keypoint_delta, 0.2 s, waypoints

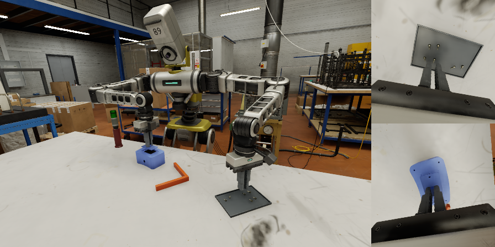R -186 310 752, 0 100 0, 61 0 79, 7. L 177 371 501, 0 100 0, -93 0 -37, 9. Base. Camera 406, -1 28 96, 100 5 0

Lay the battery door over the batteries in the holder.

R502504507501499488493501478 L500500500496500498504500502
